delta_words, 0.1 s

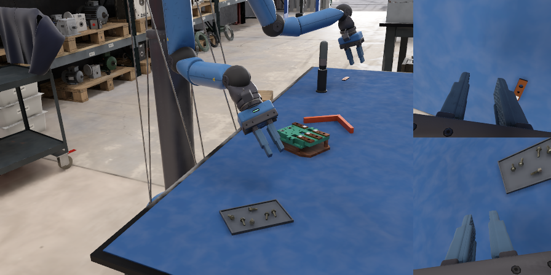R 149 457 976, 37 68 -63, -93 30 -23, 22. L 649 454 1857, 32 94 -8, -76 31 58, 37. Base. Camera 559, -2 39 92, 100 6 0

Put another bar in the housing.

L left 11 down 32 away 36 tipaway 3 tipleft 7 close 4 B500500500
